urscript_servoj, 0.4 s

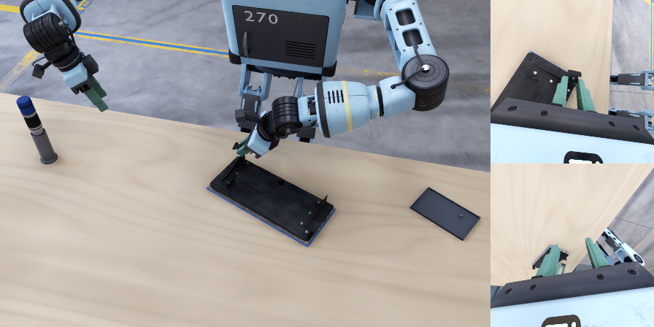R joints 94 73 -69 98 -73 93 -94, 439 -391 221, -13 35 -93, -87 -48 -6, 50. L joints 98 25 -102 102 97 -46 155, 391 -36 86, -20 -55 -81, -98 11 16, 18. Torso joints 446. Base. Camera 1260 165 959, -67 -15 -72, -22 97 1
servoj([1.6380, 1.2694, -1.2025, 1.7076, -1.2698, 1.6195, -1.6459]) # right
rq_move(139) # right
servoj([1.7169, 0.4309, -1.7876, 1.7765, 1.6915, -0.7953, 2.7006]) # left
rq_move(214) # left
set_torso([0.446])
set_base([0.000, 0.000, 0.0000])

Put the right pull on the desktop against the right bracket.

servoj([1.5502, 1.2089, -1.2005, 1.8309, -1.1701, 1.4593, -1.3097]) # right
servoj([1.5217, 0.6866, -1.6489, 1.8813, 1.9640, -0.7147, 2.5353]) # left
rq_move(222) # left
